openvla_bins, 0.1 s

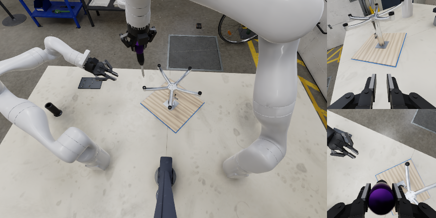R -100 -257 620, -15 20 97, 93 -32 20, 36. L -282 -185 857, 87 40 28, -33 91 -26, 18. Camera 1570, 0 -51 -86

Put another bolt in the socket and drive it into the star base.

144 132 129 128 129 131 80 113 126 138 141 117 142 33
